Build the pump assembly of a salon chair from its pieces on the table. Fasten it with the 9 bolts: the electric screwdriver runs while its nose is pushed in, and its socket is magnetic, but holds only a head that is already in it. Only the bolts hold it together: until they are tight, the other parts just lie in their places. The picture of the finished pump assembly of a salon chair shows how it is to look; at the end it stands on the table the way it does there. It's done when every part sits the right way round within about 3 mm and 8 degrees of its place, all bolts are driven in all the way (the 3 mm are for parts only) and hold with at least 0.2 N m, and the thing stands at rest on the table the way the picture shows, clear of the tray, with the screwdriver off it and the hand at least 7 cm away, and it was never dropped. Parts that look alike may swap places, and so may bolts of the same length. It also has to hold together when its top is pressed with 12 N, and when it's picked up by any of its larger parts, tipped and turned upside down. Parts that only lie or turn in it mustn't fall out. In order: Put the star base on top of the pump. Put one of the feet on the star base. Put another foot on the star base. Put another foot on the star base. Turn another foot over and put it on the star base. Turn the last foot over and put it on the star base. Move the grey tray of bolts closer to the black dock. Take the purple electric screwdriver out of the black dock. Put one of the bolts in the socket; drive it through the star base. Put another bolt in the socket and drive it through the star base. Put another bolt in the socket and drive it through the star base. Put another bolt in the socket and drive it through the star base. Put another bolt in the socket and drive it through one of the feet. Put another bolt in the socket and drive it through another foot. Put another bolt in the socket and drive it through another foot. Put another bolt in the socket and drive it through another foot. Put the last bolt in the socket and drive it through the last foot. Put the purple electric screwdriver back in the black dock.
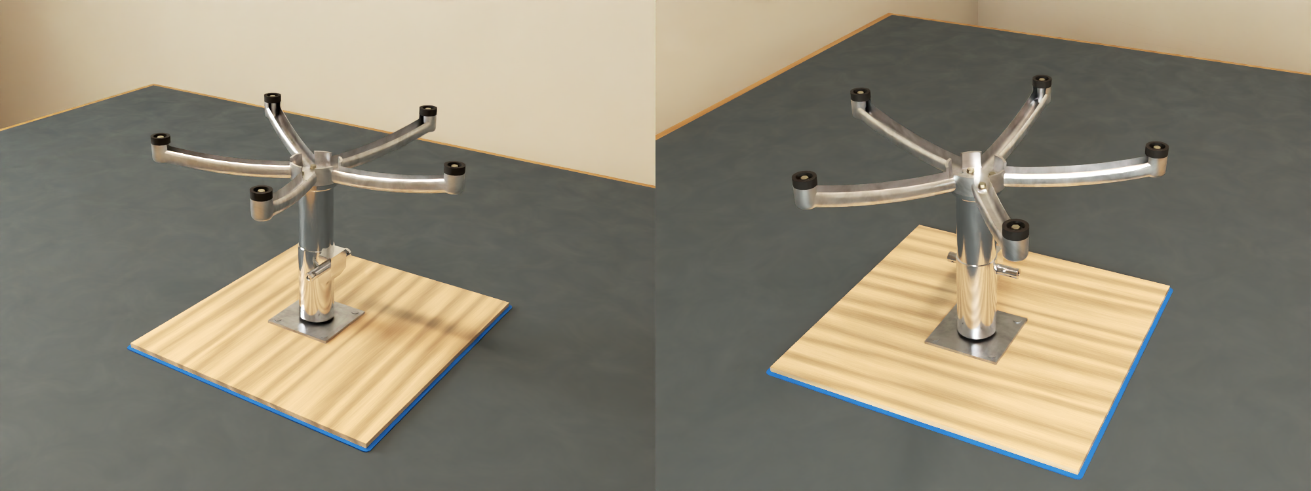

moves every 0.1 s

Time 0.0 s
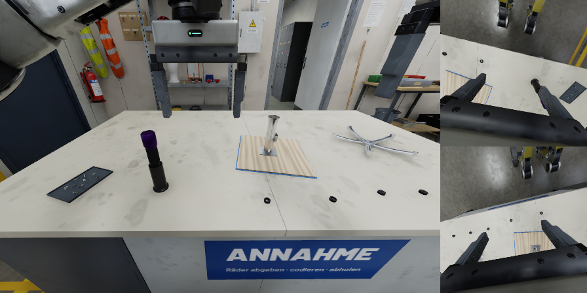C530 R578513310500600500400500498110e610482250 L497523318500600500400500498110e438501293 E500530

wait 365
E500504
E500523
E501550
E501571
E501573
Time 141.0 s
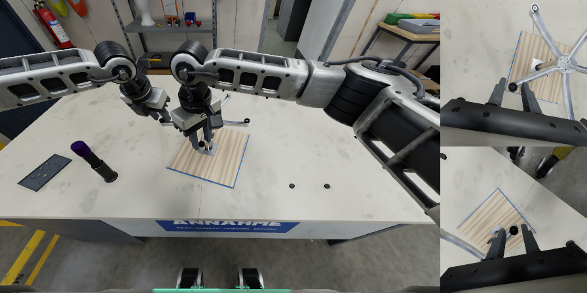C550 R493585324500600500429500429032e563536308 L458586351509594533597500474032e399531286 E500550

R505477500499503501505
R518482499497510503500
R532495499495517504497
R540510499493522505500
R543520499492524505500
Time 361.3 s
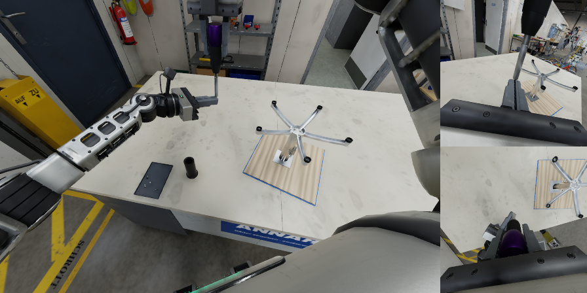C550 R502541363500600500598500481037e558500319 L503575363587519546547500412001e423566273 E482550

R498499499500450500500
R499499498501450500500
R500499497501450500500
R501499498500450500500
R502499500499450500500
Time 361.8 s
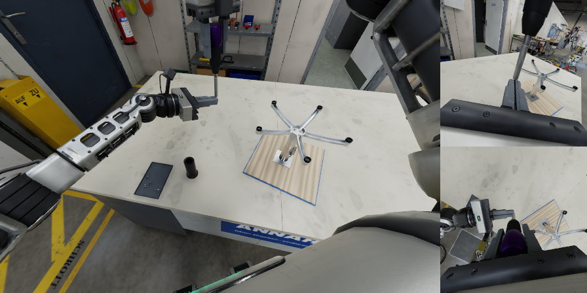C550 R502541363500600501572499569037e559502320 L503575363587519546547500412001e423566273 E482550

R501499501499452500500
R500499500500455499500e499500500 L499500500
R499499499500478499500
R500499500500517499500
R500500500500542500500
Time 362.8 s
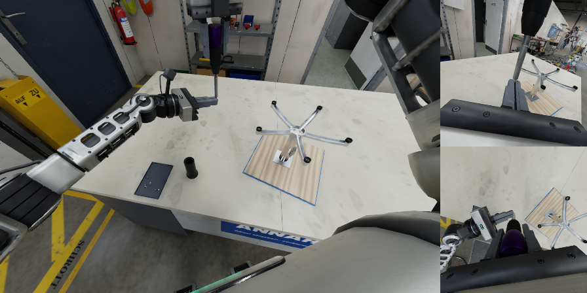C550 R502542363500600500594500535037e558502320 L502576363587519546547500412001e423566273 E482550

hold
hold
R500499500
hold
hold
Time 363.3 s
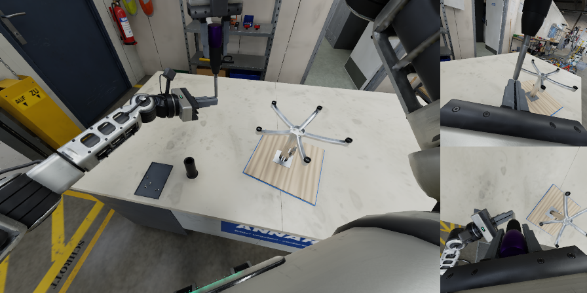C550 R502542363500600500595500531037e558502320 L502576363587519546547500412002e423566273 E482550

hold
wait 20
L500500500500500500514
L500500500500500500508
hold
hold
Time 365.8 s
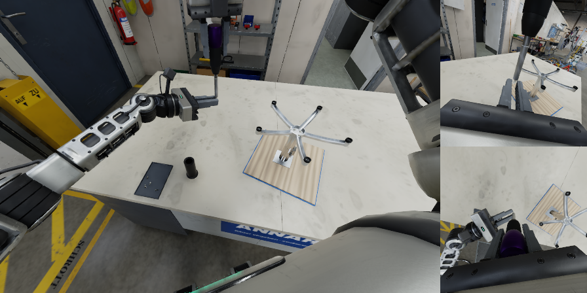C550 R502542363500600500595500532037e558502320 L502576363587519546547500412009e423566273 E482550

L495502497
L485504492
L473503485
L463500480
R506500497 L459504477496499502503
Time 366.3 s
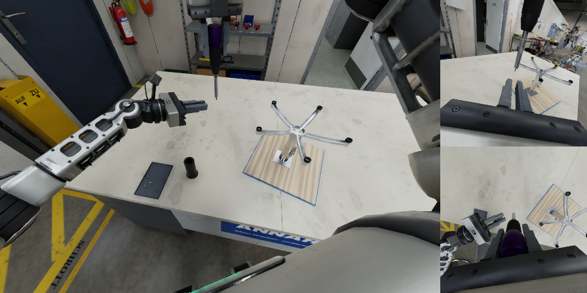C550 R502542363500600500595500532037e558502320 L491576357586519547547500412009e414567266 E482550

R515503492 L459513475489498507500
R527506488e534499496 L463522476483497512500
R536508485 L467532476477496515500
R541509482 L468538476473493518500
R543510481 L467539476473491520500
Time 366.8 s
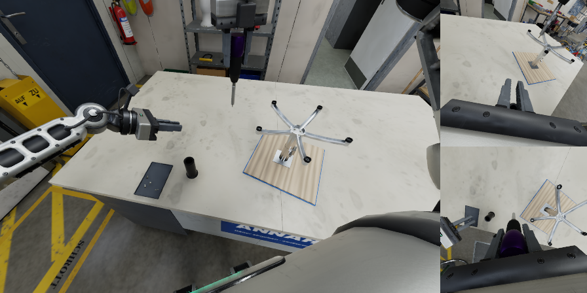C550 R518546356500600501595500532037e578502318 L471590343574554540556482419012e397554258 E482550

R541509482 L466539476474489520500
R536508483 L465539476475487520500
R530507486 L465538475477486521500
R524506488 L464536475478485523500
R516507492 L464535474480484523500
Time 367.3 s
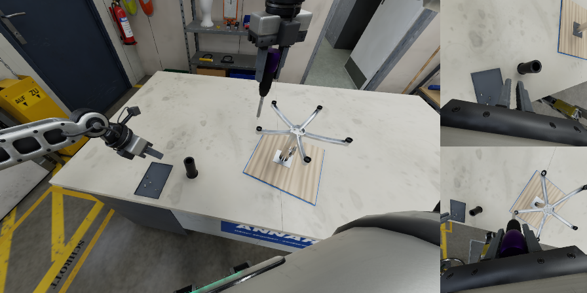C550 R536551348500600500595500532037e597507311 L452611330537591520582478447012e395542260 E482550

R507509497 L465534474482484523500e508490512
R502507499 L470533477485486521500
R500503500 L477531483489489517500
L485530489493493511500
L494527495497497505500
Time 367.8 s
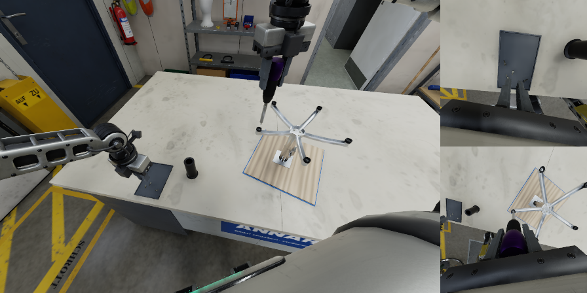C550 R538555347500600500595500532037e599509310 L437630319502600501596498472012e399543265 E482550

L499522498499499502500
L500516500
L501509500
hold
hold
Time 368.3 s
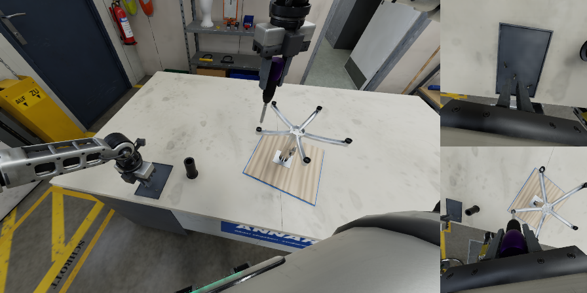C550 R538554347500600500595500532037e599509310 L437638319500600500596500472012e402547267 E482550

L500500500
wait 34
L500500501500501500500
R499503500 L501504504500508500500
R499507500 L502508507500515500500
R499509500 L502509507500514500500
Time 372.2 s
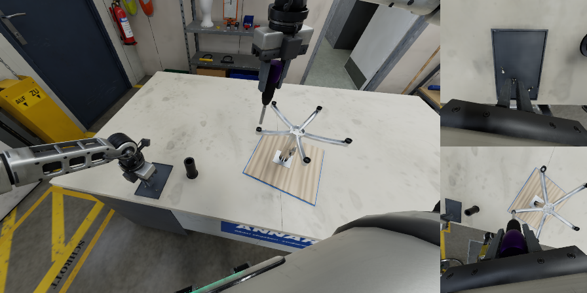C550 R538557347500600500595500532037e599510310 L438640321500600500591500459012e404548268 E482550

R500509500 L502508504500509500500
R500507499 L502507502
R500504499 L500506501
R500502500
R500502500
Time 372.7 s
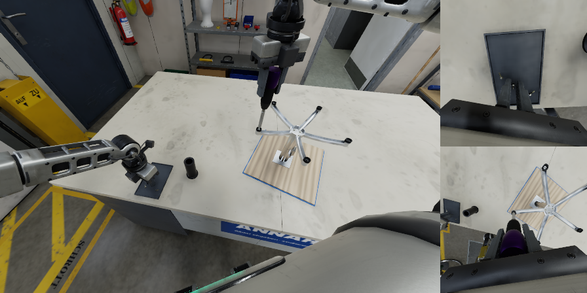C550 R538560347500600500595500532037e600511311 L438642322500600500589500454012e406550269 E482550

R500502500
R500502500 L500502500500500500488
hold
hold
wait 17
L501498501
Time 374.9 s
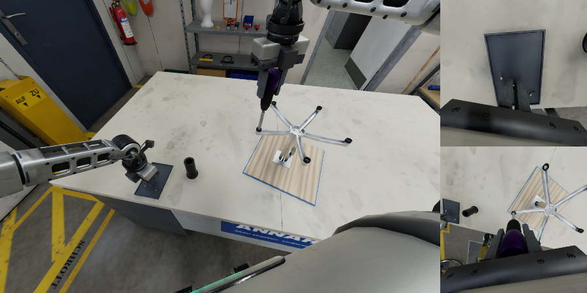C550 R538561347500600500595500532037e600511311 L438642322500600500589500454006e406550269 E482550

R501499500 L503493502
L505494505
R501500500 L505499505
R500501500 L503504503
R500501500 L501506501
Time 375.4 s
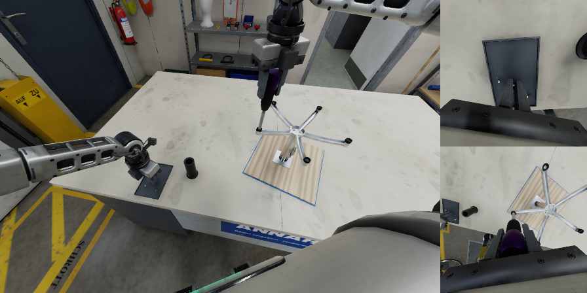C550 R538561347500600500595500532037e600512310 L440642323500600499589500454006e407550270 E482550

L500505500
R500500500 L500502500501500500515
L500501500500500500506
L500501500
hold
hold
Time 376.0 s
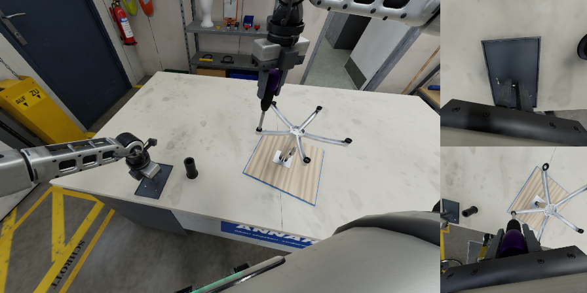C550 R538561347500600500595500532037e600512310 L440642324500600500589500454012e408551271 E482550

L499500497500494500500
L498500492500486500500
L497500492500485500500
L498501494500489500488
L499501497500494500500
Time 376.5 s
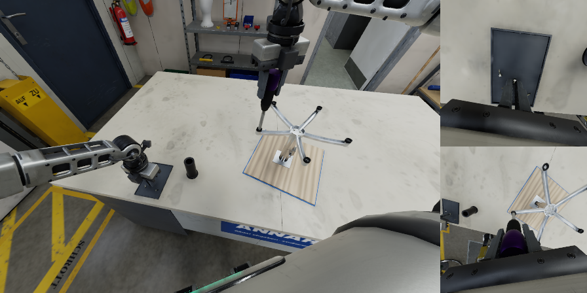C550 R538561347500600500595500532037e600512310 L439642321500600500596500472002e405551269 E482550

L500501498
hold
hold
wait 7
L499499500
R499500499 L500488500
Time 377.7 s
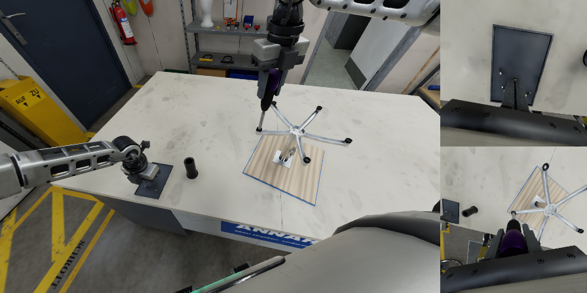C550 R538561347500600500595500531037e600512310 L439642320500600500596500473002e405551268 E482550

R498500499 L502474502501502498500
L507462506505505492500
R499501500 L513456510509509486500
R499500499 L520455516513514480500e480487482
L525457521517517476500
